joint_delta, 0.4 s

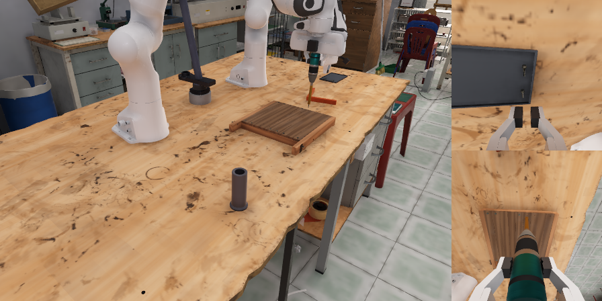R joints 26 22 26 106 -12 54 -33, 467 122 230, 0 0 -100, 100 0 0, 35. L joints -30 15 -12 152 26 21 113, 337 631 49, 0 -14 -99, 0 -99 14, 10. Camera 935 -1072 560, -51 70 -50, 80 59 0

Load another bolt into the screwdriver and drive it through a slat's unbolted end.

R500500500500500500500465 L497509505496508496494501
